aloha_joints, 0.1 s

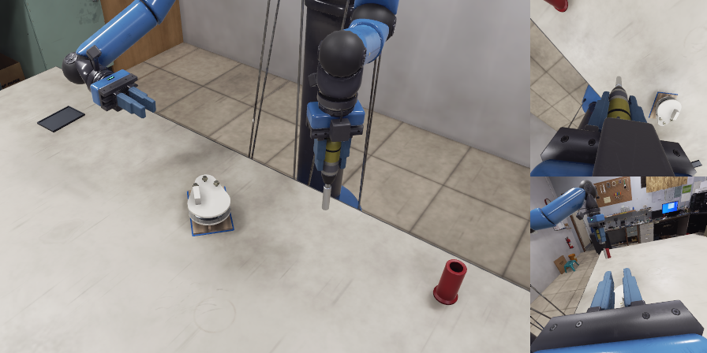R joints 13 24 43 79 -99 65, 527 -93 247, 0 99 -11, 100 0 0, 19. L joints 16 3 107 0 -109 29, 431 319 235, 0 0 -100, 71 -71 -1, 33. Torso joints 845. Base. Camera 1096 659 818, -61 -46 -65, -60 80 0
[0.284, 0.046, 1.863, -0.003, -1.910, 0.499, 0.36, 0.221, 0.413, 0.752, 1.377, -1.722, 1.135, 0.21, 0.845, 0.000, 0.000, 0.000]

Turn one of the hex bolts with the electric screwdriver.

[0.150, 0.030, 1.871, 0.006, -1.901, 0.636, 0.00, 0.221, 0.413, 0.752, 1.376, -1.722, 1.135, 0.21, 0.845, 0.000, 0.000, 0.000]
